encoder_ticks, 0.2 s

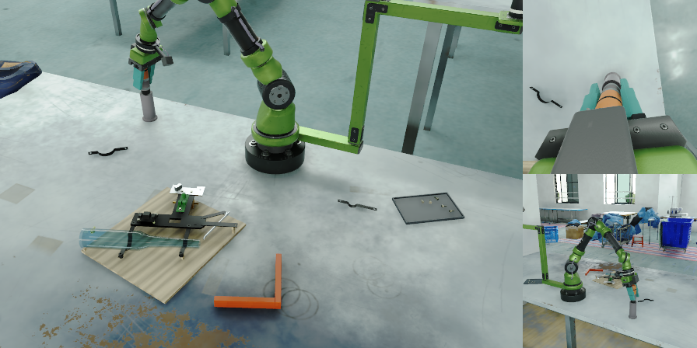R joints 55 27 -49 108 22 46 -39, -38 -458 128, -2 -31 -95, -100 8 0, 35. Camera 1054 430 787, -73 -33 -60, -41 91 0
2673,2350,1485,3276,2297,2576,1600,35

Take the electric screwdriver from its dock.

2684,2344,1500,3276,2286,2571,1610,25
